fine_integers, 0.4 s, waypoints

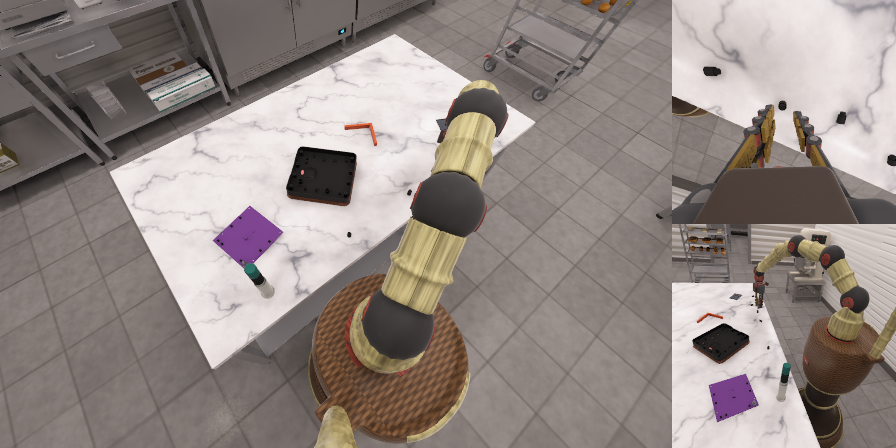R 371 -667 68, 0 1 -100, 50 -87 -1, 30. Base. Camera 27 139 983, 38 -30 -88, -62 -78 0
37080,-66665,6773,-30262,-8135,-34,3035,0,0,0

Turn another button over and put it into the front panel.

36955,-66330,3583,-30341,-8163,-37,3035,0,-2,-2
